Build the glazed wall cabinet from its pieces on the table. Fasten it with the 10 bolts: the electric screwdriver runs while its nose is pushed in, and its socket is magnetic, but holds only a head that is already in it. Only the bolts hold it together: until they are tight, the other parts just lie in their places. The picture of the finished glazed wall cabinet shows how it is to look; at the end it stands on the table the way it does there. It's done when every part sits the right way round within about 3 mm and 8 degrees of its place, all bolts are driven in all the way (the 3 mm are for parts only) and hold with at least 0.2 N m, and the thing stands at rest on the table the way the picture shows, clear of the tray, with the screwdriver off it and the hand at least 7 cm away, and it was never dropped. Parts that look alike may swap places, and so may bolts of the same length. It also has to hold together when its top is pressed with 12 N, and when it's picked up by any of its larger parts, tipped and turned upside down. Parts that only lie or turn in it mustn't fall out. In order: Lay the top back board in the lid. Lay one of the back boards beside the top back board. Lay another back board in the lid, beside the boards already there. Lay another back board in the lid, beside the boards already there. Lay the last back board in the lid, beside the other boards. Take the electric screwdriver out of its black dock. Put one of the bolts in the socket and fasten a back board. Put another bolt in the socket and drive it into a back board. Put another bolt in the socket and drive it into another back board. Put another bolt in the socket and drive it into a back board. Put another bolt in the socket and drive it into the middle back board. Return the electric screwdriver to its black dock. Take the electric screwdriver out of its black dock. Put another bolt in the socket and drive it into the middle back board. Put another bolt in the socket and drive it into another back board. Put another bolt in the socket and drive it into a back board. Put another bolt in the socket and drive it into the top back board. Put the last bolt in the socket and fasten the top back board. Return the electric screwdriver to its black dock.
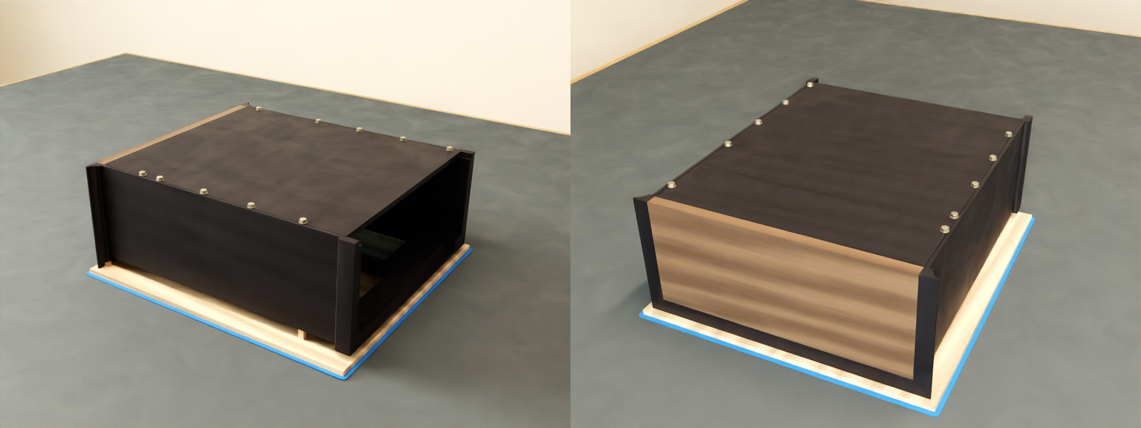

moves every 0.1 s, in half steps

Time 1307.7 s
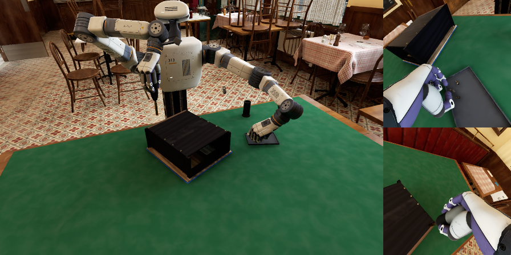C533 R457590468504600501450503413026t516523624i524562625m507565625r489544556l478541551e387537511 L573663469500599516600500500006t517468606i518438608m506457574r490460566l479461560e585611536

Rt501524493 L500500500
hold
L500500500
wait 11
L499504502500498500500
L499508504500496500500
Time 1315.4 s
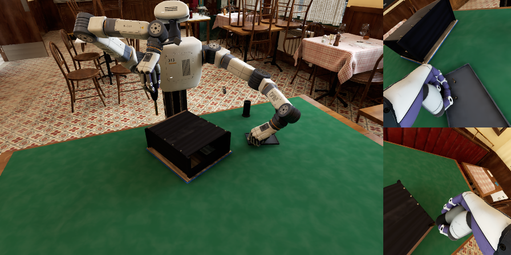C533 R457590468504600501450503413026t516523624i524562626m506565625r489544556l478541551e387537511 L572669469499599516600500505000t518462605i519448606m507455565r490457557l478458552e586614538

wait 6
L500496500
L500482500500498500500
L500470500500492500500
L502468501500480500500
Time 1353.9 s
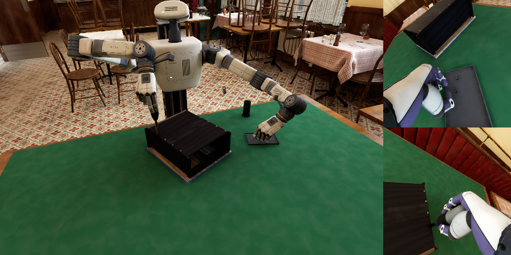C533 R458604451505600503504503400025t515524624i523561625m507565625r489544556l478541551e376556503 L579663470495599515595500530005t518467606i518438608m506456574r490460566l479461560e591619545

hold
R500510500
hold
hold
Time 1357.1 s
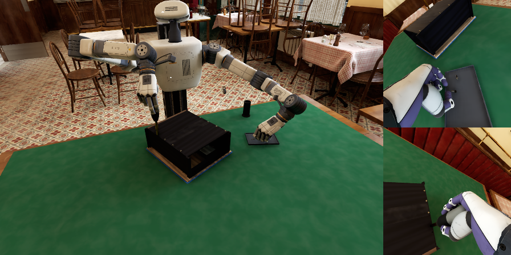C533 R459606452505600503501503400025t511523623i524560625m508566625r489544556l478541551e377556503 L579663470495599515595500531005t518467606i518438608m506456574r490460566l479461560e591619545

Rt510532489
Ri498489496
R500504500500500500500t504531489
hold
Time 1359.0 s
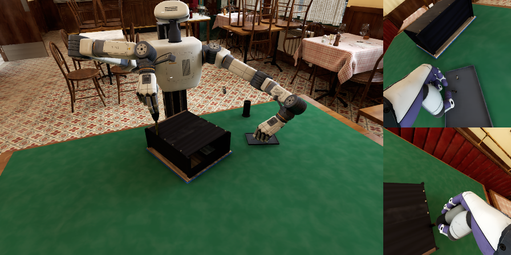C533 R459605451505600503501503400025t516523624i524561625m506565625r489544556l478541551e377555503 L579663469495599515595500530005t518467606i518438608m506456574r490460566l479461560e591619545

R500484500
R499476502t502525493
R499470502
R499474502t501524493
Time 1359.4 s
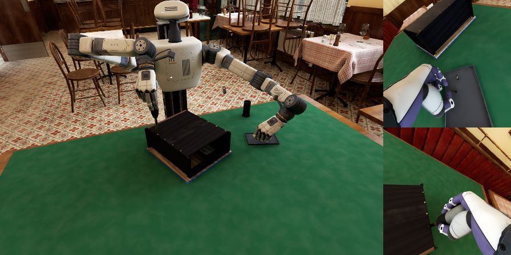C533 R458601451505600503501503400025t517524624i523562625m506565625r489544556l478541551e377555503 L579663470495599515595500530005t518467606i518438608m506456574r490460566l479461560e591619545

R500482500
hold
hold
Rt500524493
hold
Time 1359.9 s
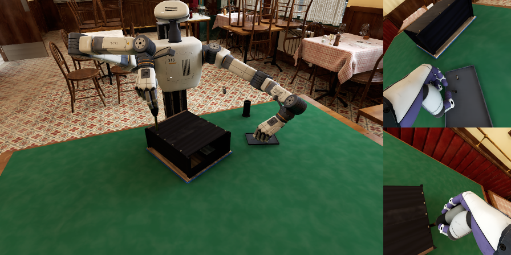C533 R458600451505600503501503400025t516524624i523562625m506565625r489544556l478541551e377554504 L579663470495599515595500530005t518467606i518438608m506456574r490460566l479461560e591619545

hold
hold
Ri499491497
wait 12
Rt500524492
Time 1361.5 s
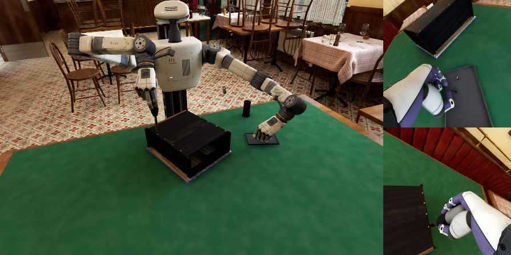C533 R458600451505600503501503400025t516524624i524562625m506565625r489544556l478541551e377554504 L579663469495599515595500530005t518467606i518438608m506456574r490460566l479461560e591619545

hold
Rt500524493
hold
hold
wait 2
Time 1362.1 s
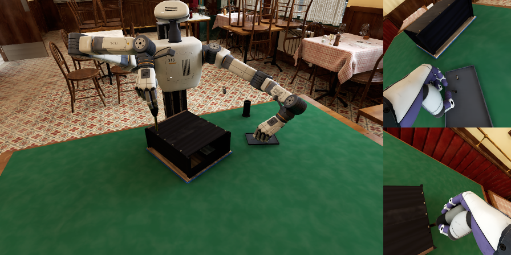C533 R458600451505600503501503400025t515524624i524562625m506565625r489544556l478541551e377554504 L579663470495599515595500530005t518467606i518438608m506456574r490460566l479461560e591619545

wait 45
Rm500486494
hold
hold
hold
hold
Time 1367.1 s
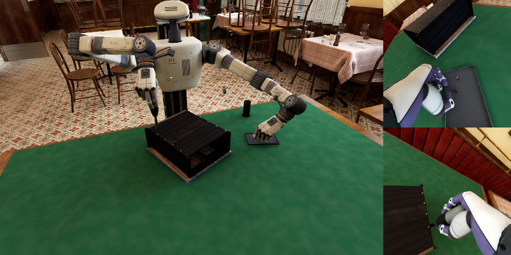C533 R458600451505600503501503400025t515524624i524562625m507565625r489544556l478541551e377554504 L579663470495599515595500530005t518467606i518438608m506456574r490460566l479461560e591619545

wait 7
L499502502500498500500
L500506506500496500500
L500508508500494500500
L500510508500494500500
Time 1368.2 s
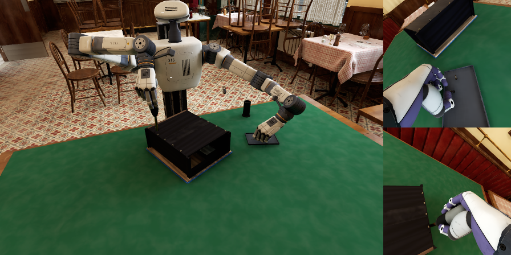C533 R458600451505600503501503400025t515524624i524562625m507565625r489544556l478541551e377554504 L578664471495599515594500533005t518467606i518438608m506456574r490460566l479461560e592620547

L500510506500494500500
L501510504500496500500
L501510502499496502500
L501510502
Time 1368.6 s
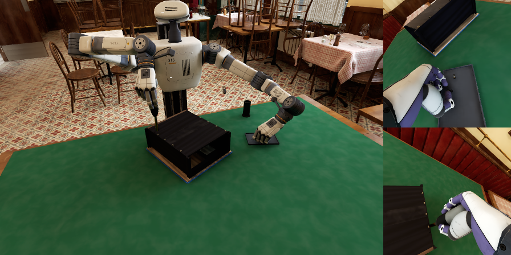C533 R458600451505600503501503400025t515524624i524562625m507565625r489544556l478541551e377554504 L578666471494599515593500536005t518467606i518438608m506456574r490460566l479461560e593621549

L501510502
L500510500
L500510500
L499508502
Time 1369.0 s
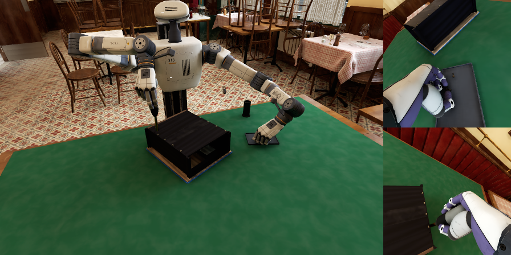C533 R458600451505600503501503400025t515523624i524562625m507565625r489544556l478541551e377554504 L579668471494599515593500536005t518467606i518438608m506456574r490460566l479461560e593622549

L499508502
L499506502
L500500500
Rt501524492 Lt500501501i500500501
L500500500
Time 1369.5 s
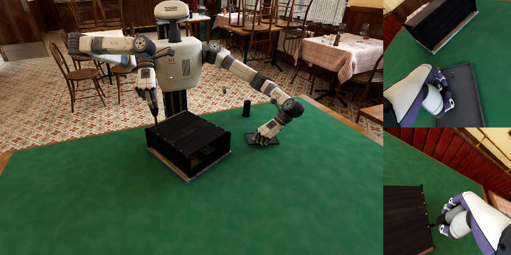C533 R458600451505600503501503400025t515524624i524562625m507565625r489544556l478541551e377554504 L578669471494599515593500536005t518467606i518439608m506456574r490460566l479461560e593622549

hold
hold
Li499500500
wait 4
Rt502524493
L500504500t500498500i500502500
Lt500495500i501505500
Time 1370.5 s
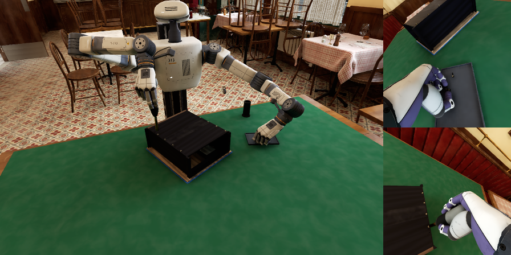C533 R458600451505600503501503400025t516523624i524562625m507565625r489544556l478541551e377554504 L578669471494599515593500536005t518468606i518439608m506456574r490460566l479461560e593622549

hold
Li501505500
Li500505500
Li500505500
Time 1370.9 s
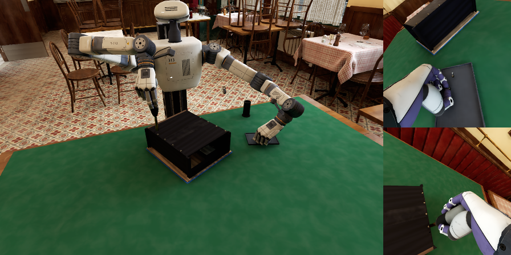C533 R458600451505600503501503400025t516523624i524562625m507565625r489544556l478541551e377554504 L578669471494599515593500536000t518463606i519445608m506456574r490460566l479461560e593622549

Ri498492498 Lt500503500i499500500
Lt500500499i500502499m500500499r500500499l500500499
Lt500498499i500503499m500500497r500500497l500500497
hold
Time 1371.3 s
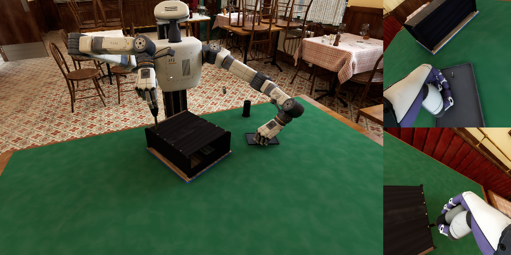C533 R458600451505600503501503400026t516523624i523562626m507565625r489544556l478541551e377554504 L578669471494599515593500536000t518463605i519448607m506456573r490460565l479461559e592622549

Li500502499m500500497r500500497l500500497
Lt500497499i500502499m500500497r500500497l500500498
Lm500500497r500500497l500500498
Lm500500497r500500497l500499498
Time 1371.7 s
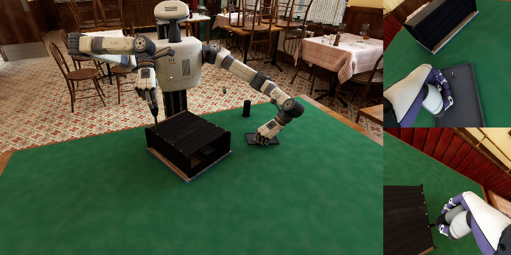C533 R458600451505600503501503400026t516523624i523562626m507565625r489544556l478541551e377554504 L578669471494599515593500536000t518462605i519448607m506456569r490460561l479461555e593622549

Lm500500497r500500497l500499498
Lm500500497r500499498l500499498
hold
Lm500499498r500499499l500499499
Rt501524493 Lr499499499
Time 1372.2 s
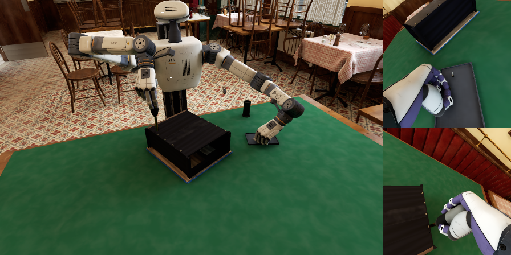C533 R458600451505600503501503400026t516523624i523562626m507565625r489544556l478541551e377554504 L578669471494599515593500536000t518462605i519448607m506455565r490459558l478459552e593622549

Li500503499
Lr500499499
Ri499492497
hold
hold
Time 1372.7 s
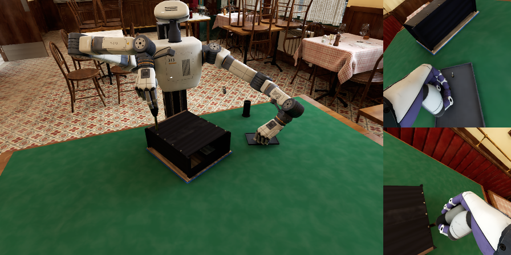C533 R458600451505600503501503400026t516523624i524562625m507565625r489544556l478541551e377554504 L578669471494599515593500536000t518462605i519449607m506455564r490458557l478459552e592622549

R510494501501500498500 L499496502
R530484503502500494500 L499482502
R556478507503502490500 L502472501504494501500i501503498
R583476511505502485500 L502468499512484508500t501497499
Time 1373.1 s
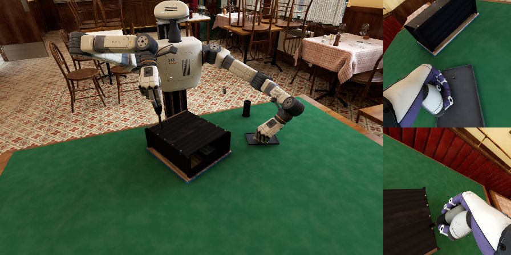C533 R464597452508600504500504400025t516523624i524562625m507565625r489544556l478541551e380553502 L578666472494599515593500537000t517462605i519449607m506455564r490458557l478459552e593622550

R598480513507502483500e561480479 L502474499519476512500
R606480516508502481500 L503476497521472515500
R610484517506502479500 L503480497521472515500t500497499
R612486515506502479500e572490478 L504482499523474515500
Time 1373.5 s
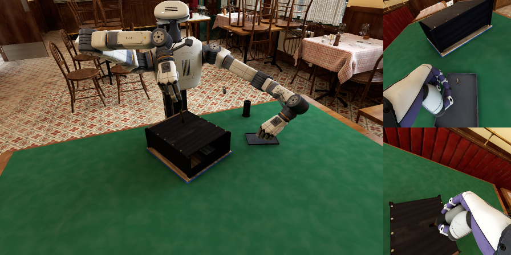C533 R485594455521597509500509400025t515523624i524562625m507565625r489544556l478541551e394550498 L578661472481595526584502553000t518462605i520449607m506455564r490458557l478459552e592620548

R614492512506502479500 L502482499523474515500
R614496512506502479500e577496482 L502482499522474517500
R611496513506502479500 L504484499522474517500
R612492515505502478500 L504484501521474519500
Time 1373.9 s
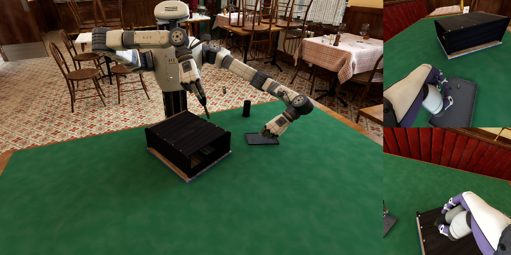C533 R508593458534593513500514401025t515523624i524561625m507565625r489544556l478541551e410549494 L578657472465586536573502568000t518462605i520449607m506455564r490458557l478459552e591619546

R612494515505502478500e578504490 L504482501521474519500
R610500515506502479500 L504484501521474521500
R611504513506502479500 L504484501521476521500
R611508513506502479500e581518495 L504484501521476521500
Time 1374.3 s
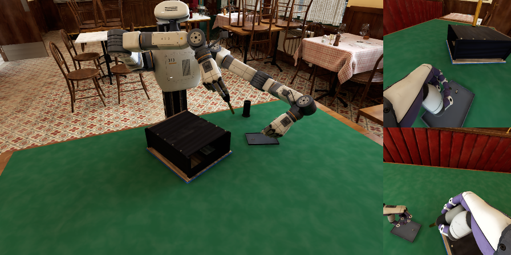C533 R531593461547587516501518402025t515524624i524561625m507565625r489544556l478541551e426551491 L579654472446574540560500580000t518462605i520449607m506455564r490458557l478459552e591619546

R607514512505502478500 L504484501521476521500
R598518513504502480500 L503484503520476523500
R582524512503502484500e562524502 L503486503520478525500
R558526509503502490500 L503486503520478525500
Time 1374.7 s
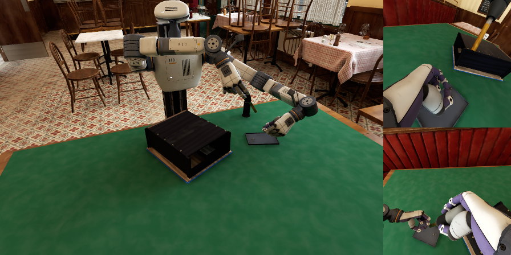C533 R552596463558579518502521402025t515524624i524561625m507565625r489544556l478541551e441556491 L579650472429559539546497589000t518462605i520449607m506455564r490458557l478459552e592621548

R532524504502500494500 L503486503518478524500
R512512502 L501484504518476524500
L499486504517478526500
Rt502524493 L501486504519478527500t501497499
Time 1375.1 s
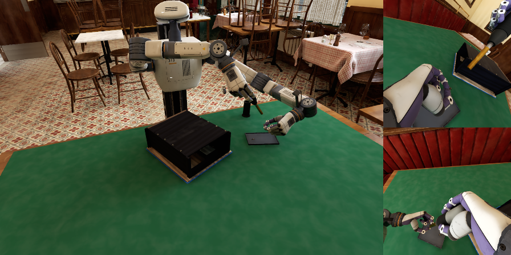C533 R556600464560578519503522402025t515524624i524561625m507565625r489544556l478541551e444558491 L578646473415541533533492594000t518462606i520449607m506455564r490458557l478459552e594625553

L501486504517480528500e512516531
L501486502517480528500
L501488502517478528500
L501488502517478528500
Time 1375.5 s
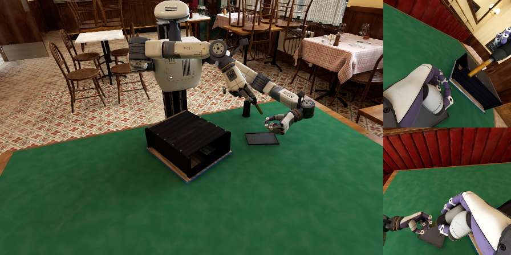C533 R556600464560578519503522402025t515524624i524561625m507565625r489544556l478541551e444558491 L578643473405520524521486597000t518461606i520449607m506455564r490458557l478459552e596629559

Rt503524493 L501486504514480529500
L501486504514480529500
L499484504514480529500
L494480505512482529500
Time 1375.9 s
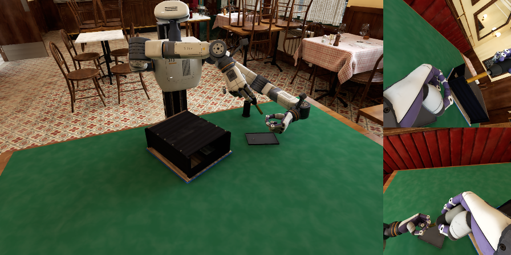C533 R556600464560578519503522402025t515524624i524561625m507565625r489544556l478541551e444558491 L578639473401499511511479597000t518461606i520449607m506455564r490458557l478459552e597634567

L489476503509486524500
L482472499504492514500
L482472497
L488484498
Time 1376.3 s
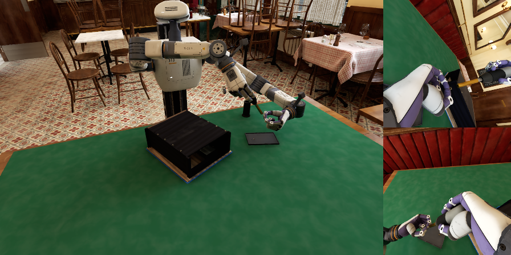C533 R556600464560578519503522402025t515524624i524561625m507565625r489544556l478541551e444558491 L575634472401487504507476597000t518461606i520449607m506455564r490458557l478459552e598636572

hold
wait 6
Rm499485493
hold
hold
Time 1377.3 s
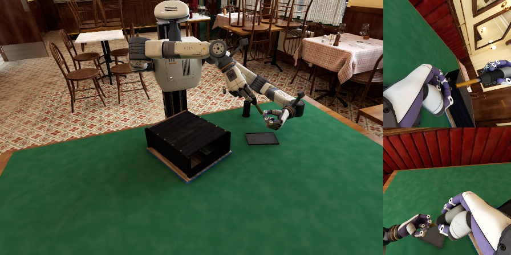C533 R556600464560578519503522402025t516524624i524561625m507565625r489544556l478541551e444558491 L575633472401487504507476597000t518461606i520449607m506455564r490458557l478459552e598636572

Ri499493498
hold
hold
Ri498493498
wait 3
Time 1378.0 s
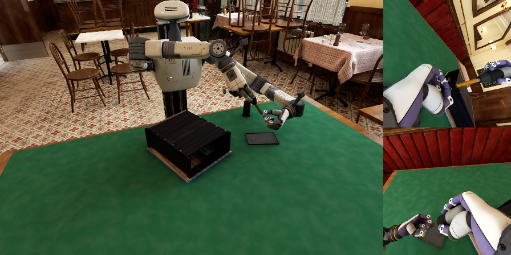C533 R556600464560578519503522402025t516524624i523562625m507565625r489544556l478541551e444558491 L575633472401487504507476597000t518461606i520449607m506455564r490458557l478459552e598636572

hold
hold
hold
hold
hold
hold
Rt502524493
hold
hold
hold
hold
Rt501524493
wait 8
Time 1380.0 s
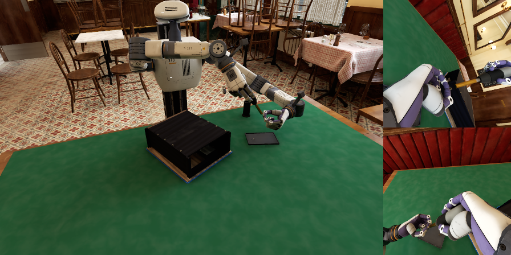C533 R556600464560578519503522402025t515524624i523562625m507565625r489544556l478541551e444558491 L575633472401487504507476597000t518461606i520449607m506455564r490458557l478459552e598636572

R500498500502504501500i499493498 L498498499500498500500
R500498500506512502500 L496496499498494499500
R500498500511518504500 L497494497494492498500
R499498502513520504500 L497494497492490498500
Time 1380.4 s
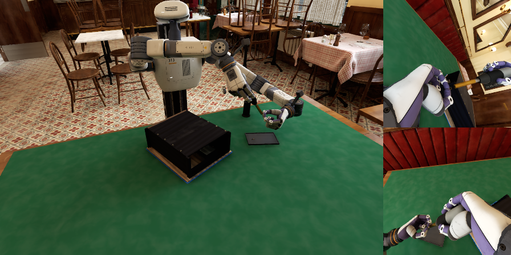C533 R556600464561578518494527404025t515524624i524562625m507565625r489544556l478541551e446558492 L574632472401488500503479598000t518461606i520449607m506455564r490458557l478459552e598637574

R500498500513520506500 L497494497492490498500
R500498500515520507500 L495494496492488498500
R500498500513518504500 L495492496494490498500
R499498502 L494494498
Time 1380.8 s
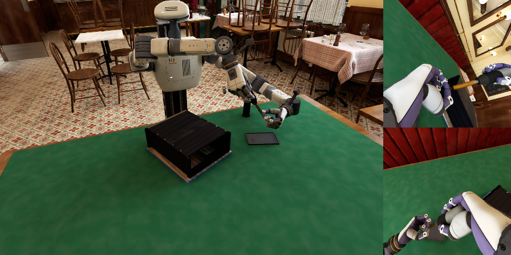C533 R556600464560578517481535408025t515524624i524562625m507565625r489544556l478541551e450557494 L574631471401489494496483598000t518461606i520449607m506455564r490458557l478459552e598638577

L496494499
L496494499
L496496499
L496498499
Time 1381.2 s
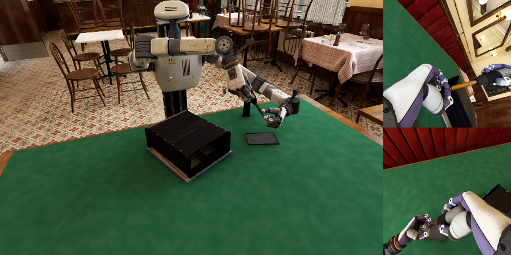C533 R556600464560578517481535408025t515524624i524562625m507565625r489544556l478541551e450557494 L573630470401489494496483598000t518461606i520449607m506455564r490458557l478459552e598638577

L496498499
L496498501
L498498501499500498500
L498498501500500494500
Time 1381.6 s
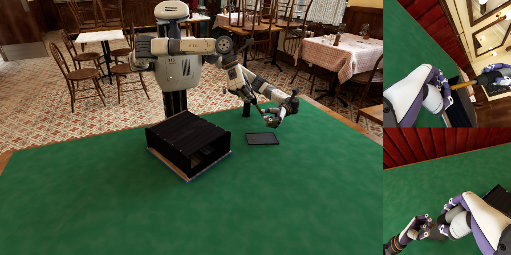C533 R556600464560578517480535408025t515524624i524562625m507565625r489544556l478541551e450557494 L572630470401490494495483598000t518461606i520449607m506455564r490458557l478459552e598638577

Rt502524493 L500498500499502489500
L500498500501504482500
L502496501502506473500
L502494501502506467500
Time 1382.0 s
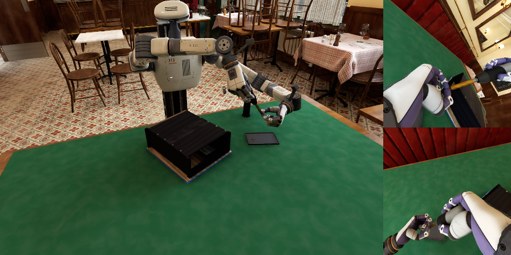C533 R556600464560578517480535408025t515524624i524562625m507565625r489544556l478541551e450557494 L573631471400504497496483598000t518461606i520449607m506455564r490458557l478459552e600635576

L502494501500506465500e519460491
L502494501500506465500
L502494499502506467500
L502496499501506469500
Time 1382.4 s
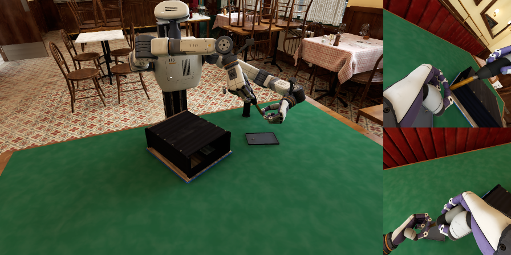C533 R556600464560578517481535408025t515524624i524562625m507566625r489544556l478541551e450557494 L573630471404528501496483598000t518461606i520449607m506455564r490458557l478459552e603627575

R500498500502504501500e505508497 L502496501501504471500
R500498500508512502500e511518497 L500496500498500472500
R498498499508512502500e512524493 L500496500498498480500
R498498499500498500500 L500498500500502494500
